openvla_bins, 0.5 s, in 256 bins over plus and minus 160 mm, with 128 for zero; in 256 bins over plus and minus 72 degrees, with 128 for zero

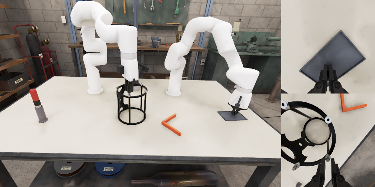R -58 -33 736, -2 89 46, 50 41 -76, 13. L 614 117 935, -3 88 47, -77 -32 56, 4. Camera 559, 3 -88 -46

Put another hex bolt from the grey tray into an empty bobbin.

155 61 121 128 129 129 38 68 86 98 131 96 131 9
